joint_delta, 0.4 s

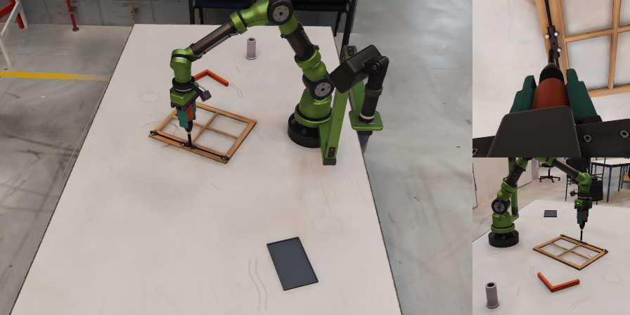R joints -14 25 0 95 -19 71 19, 423 109 137, 0 1 -100, -42 -91 -1, 38. Camera 219 1229 1043, 3 -72 -69, -100 -4 -1

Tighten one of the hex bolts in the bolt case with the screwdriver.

R500503500500501497501462
